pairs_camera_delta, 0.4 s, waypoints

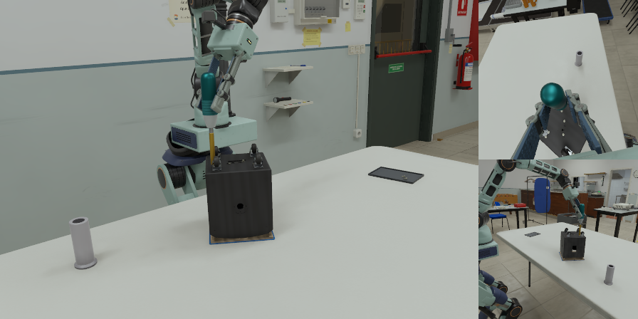R -64 -130 914, -33 93 -19, -77 -15 62, 35. Base. Camera 1216, -5 -96 -28

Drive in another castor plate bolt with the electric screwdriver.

position x=-2 y=+1 z=-2 rotation rx=+0.1 ry=+0.0 rz=+0.0 grip=-10 | base forward=+0 left=+0 turn_left=+0.0
